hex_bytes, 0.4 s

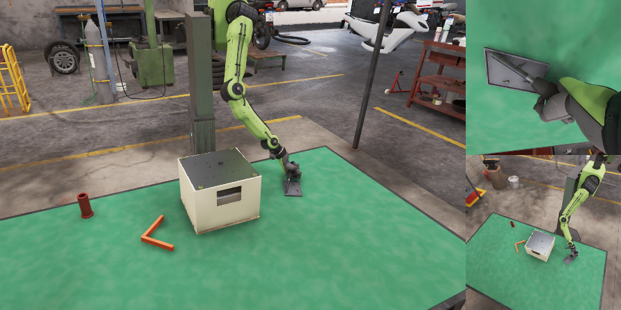R 338 805 1243, 93 20 -31, -10 95 29, 0, tips 35 63 103, 20 37 68, 5 36 67, -9 33 62. Base. Camera 846, 0 49 87, 100 -1 0

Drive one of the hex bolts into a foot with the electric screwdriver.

8427E47FF80F80480DFFF80080080080080080080F8007FF800800800800800800
